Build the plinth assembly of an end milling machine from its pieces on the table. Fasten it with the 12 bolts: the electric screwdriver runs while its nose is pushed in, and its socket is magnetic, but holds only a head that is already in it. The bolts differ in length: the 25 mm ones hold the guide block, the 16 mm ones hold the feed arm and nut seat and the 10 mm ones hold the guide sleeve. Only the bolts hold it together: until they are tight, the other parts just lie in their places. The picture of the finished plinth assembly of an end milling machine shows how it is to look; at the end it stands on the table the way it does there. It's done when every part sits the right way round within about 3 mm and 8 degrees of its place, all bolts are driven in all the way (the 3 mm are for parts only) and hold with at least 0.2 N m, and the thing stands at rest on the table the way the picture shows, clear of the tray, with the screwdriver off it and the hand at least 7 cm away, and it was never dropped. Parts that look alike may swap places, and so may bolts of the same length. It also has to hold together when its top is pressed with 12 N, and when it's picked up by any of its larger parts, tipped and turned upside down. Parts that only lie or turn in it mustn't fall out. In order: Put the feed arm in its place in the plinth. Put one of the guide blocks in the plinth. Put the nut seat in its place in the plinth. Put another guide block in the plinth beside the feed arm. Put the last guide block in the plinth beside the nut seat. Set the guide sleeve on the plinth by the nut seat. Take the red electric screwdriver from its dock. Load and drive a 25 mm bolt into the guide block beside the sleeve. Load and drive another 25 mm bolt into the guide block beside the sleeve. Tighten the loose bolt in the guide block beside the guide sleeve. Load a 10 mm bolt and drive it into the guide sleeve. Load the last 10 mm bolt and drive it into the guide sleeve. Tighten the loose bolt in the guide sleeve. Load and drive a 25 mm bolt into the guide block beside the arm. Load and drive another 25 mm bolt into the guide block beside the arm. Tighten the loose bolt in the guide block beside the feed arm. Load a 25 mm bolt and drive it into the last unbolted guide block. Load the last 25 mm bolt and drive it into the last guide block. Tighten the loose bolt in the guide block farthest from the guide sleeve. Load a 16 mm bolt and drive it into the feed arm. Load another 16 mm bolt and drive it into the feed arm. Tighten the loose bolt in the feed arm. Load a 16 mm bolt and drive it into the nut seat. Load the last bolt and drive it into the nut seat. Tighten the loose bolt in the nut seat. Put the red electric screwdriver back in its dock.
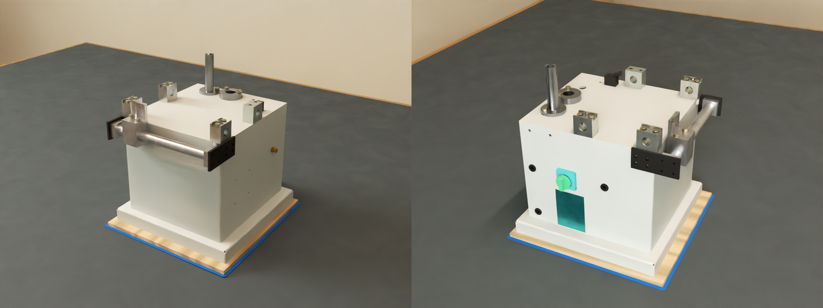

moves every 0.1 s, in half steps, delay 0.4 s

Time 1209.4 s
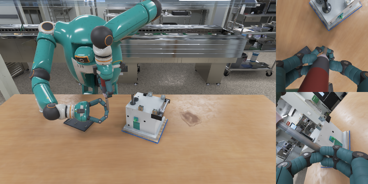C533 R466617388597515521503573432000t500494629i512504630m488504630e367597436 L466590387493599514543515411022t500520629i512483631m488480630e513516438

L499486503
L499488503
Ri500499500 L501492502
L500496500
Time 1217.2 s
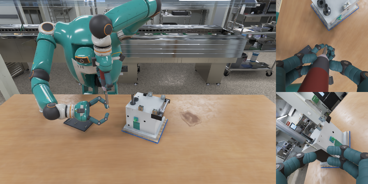C533 R466617388596516521503573432021t500480630i512518630m488518631e366598435 L467582387493599514543516411022t500520629i512483631m488480630e513513439

R447508511546514539500m500495500e422478492 L590452534500494500500
R446512520558522550500i500495500m500495500 L595466538500496500500e554494560
R445544532567528556500i500495500m500495500e412476480 L599502537503496498500
R446494517557534553500t500501500 L593470531496496501500e548496564
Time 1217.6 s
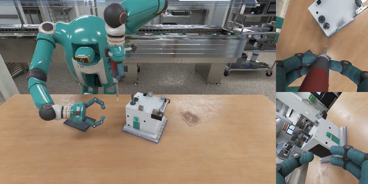C533 R459620388595522520494580441026t500478630i512521630m488521631e359597436 L482572393493599514545515412022t500520629i512483631m488480630e525510449

R442542536564540556500t500498500i500499500m500499500e432450478 L597518536506494498500
R444500521554546553500t500503498i500496498m500496498 L594500533500494500500e542508559
R443532531557552556500t500507496i500494497m500493497e462432480 L600538534503494498500
R448508520547556553500i500494497m500493497 L596526532500496500500e536520553
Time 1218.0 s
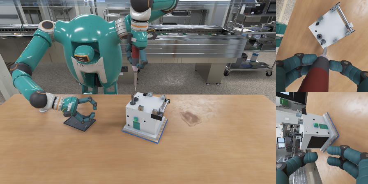C533 R446626393585550518452587485014t500484629i512515631m488515631e342589433 L503568400493599514549516414022t500520629i512483630m488480630e537512461

R446534531547560553500t500499502i500502502m500502501 L589548532504496499500
R448508520537564552500 L566530523497496499500
R448522523536568550500 L540540517
R448522523530572548500 L519534507
